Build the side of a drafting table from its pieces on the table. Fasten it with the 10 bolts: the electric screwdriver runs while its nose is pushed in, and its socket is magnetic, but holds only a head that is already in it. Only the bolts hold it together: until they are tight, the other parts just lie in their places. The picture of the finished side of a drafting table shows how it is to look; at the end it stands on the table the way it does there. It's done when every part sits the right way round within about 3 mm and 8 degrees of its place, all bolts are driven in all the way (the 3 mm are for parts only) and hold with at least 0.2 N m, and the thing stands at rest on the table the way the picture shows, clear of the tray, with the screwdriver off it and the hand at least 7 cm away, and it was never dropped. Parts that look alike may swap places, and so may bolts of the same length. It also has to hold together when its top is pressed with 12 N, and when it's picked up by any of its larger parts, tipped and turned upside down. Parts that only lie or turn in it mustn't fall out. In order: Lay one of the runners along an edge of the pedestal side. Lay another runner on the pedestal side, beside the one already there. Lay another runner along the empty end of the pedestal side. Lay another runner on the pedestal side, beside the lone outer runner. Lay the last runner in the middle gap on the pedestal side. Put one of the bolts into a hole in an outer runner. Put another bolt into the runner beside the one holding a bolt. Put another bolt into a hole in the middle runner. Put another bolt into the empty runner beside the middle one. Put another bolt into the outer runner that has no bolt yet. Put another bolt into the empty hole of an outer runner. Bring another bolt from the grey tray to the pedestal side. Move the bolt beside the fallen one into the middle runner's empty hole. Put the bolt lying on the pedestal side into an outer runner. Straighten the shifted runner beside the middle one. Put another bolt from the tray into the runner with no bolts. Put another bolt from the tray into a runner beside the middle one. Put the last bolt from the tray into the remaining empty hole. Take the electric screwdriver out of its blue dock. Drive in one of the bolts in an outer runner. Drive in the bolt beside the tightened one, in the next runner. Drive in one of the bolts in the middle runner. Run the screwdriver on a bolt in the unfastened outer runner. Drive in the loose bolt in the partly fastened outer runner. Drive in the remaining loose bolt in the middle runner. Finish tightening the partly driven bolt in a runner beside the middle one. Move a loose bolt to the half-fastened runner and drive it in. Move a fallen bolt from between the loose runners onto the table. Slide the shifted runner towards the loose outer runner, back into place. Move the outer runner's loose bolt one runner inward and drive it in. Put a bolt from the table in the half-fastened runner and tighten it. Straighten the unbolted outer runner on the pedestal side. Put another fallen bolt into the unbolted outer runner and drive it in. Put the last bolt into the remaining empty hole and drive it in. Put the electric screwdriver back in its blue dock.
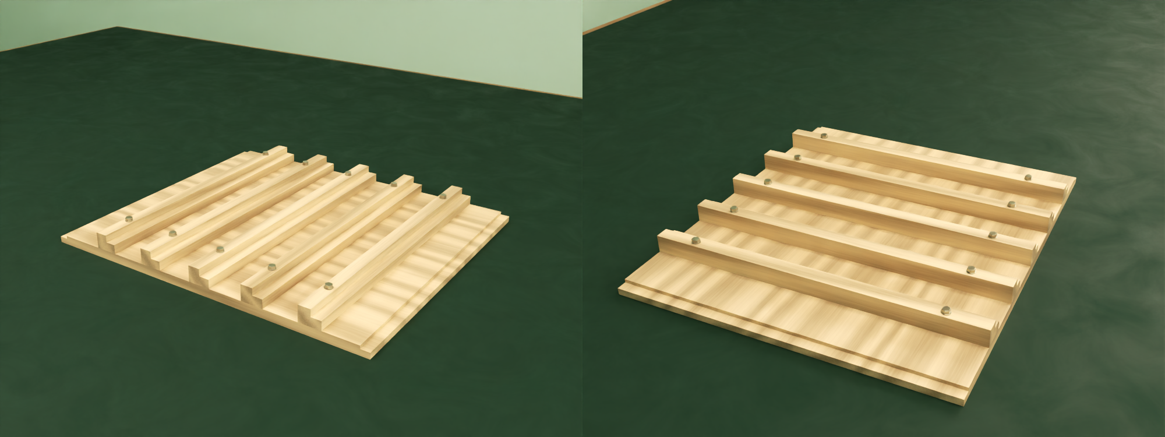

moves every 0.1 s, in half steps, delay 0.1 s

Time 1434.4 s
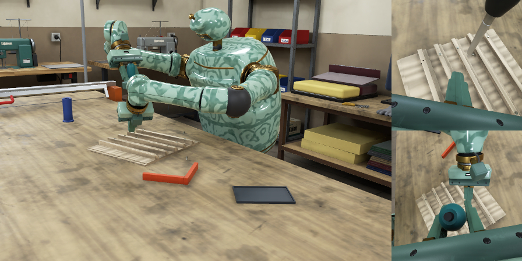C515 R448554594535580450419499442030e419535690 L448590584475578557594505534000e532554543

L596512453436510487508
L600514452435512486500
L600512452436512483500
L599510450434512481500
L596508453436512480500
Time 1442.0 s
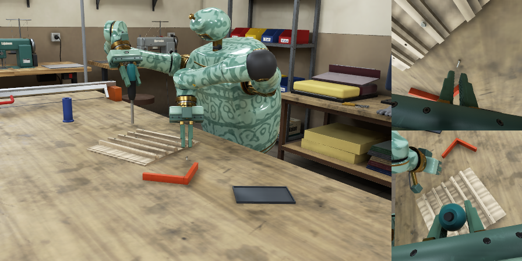C515 R448554594535580450419499442030e419535690 L495597560501591458600501506011e548528541

L500530500
L502520499500502500500
L503512501
L501506502
L501504502
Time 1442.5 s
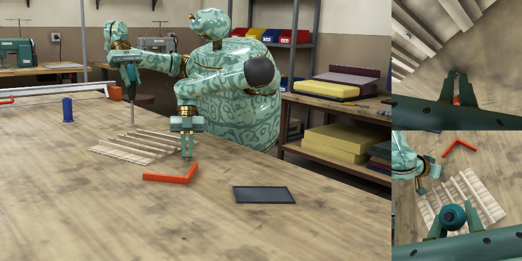C515 R448554594535580450419499442030e419535690 L495604560501591458600501503011e546532540

hold
hold
L501502502500500500489
hold
hold
hold
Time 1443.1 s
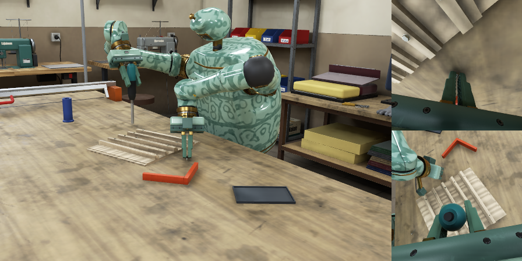C515 R448554594535580450419499442030e419535690 L495605560500590457600501503006e546533540

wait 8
L501498502
L501492502
L500480500
L500464500504498502500
L498456501509496506500
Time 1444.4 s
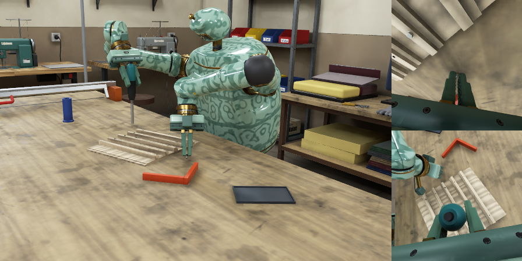C515 R448554594535580450419499442030e419535690 L495602560500591458600501503006e547532540

R503498501 L495454503518492512500
L489458505531488520500
L483464504542484530500
L478470503551480533500
L471476500556478533500
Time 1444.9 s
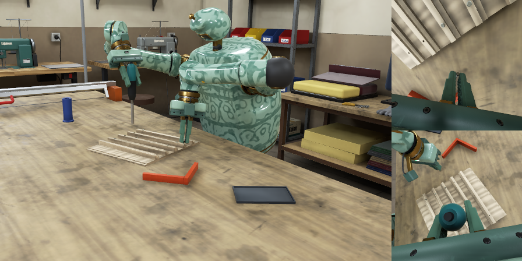C515 R448554594535580450419499442030e419535690 L492592561487597482597516516006e560533538

L467480501559478530500
L464484500561478529500
L461486500562478528500
L463492498563480525500
L468496500564482524500
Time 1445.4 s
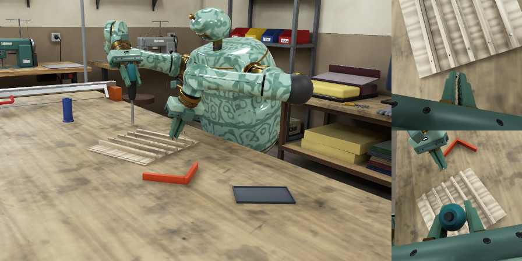C515 R448554594535580450419499442030e419535690 L483588560462588528586523546006e574544537

L473502499565482521500e519532504
L478508500560484518500
L484518501551488514500
L489524502537492509500
L496526501522496504500
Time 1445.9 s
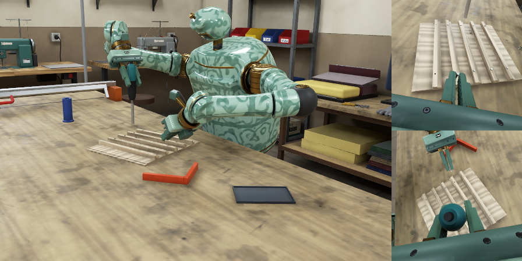C515 R448555594535580450419499442030e419535690 L478591560444557560576506565006e578553538

L499522503509498503500
L501516502
L501508502
L501504502500500500500
hold
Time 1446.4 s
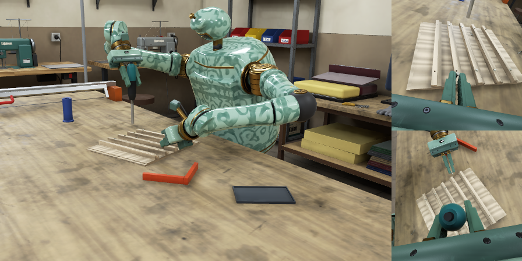C515 R448554594535580450419499442030e419535690 L477596560442552563575503566006e578556538

hold
hold
hold
hold
hold
hold
hold
hold
hold
hold
hold
hold
hold
hold
hold
L501498502
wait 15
L499498503
L497500507
L492502513
L488504518
